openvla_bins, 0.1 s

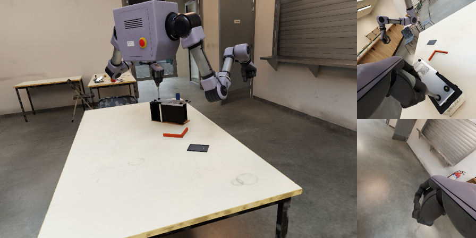R 420 -227 1412, 7 94 33, 62 -31 73, 0, tips 15 41 108, 21 50 109, 5 44 69, -12 41 61, -27 38 56. L -157 -288 1748, 9 94 32, -71 -16 68, 25, tips 15 -21 124, 22 -61 125, 5 -59 125, -12 -43 56, -28 -40 51. Base. Camera 591, -7 -94 -33

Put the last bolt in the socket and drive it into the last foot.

128 128 128 128 128 128 0 128 128 128 128 128 128 128 128 128 128 128 128 128 128 128 128 129 128 128 128 128 28 128 144 134 128 120 132 128 121 132 128 128 128 128 128 128 128 128 128
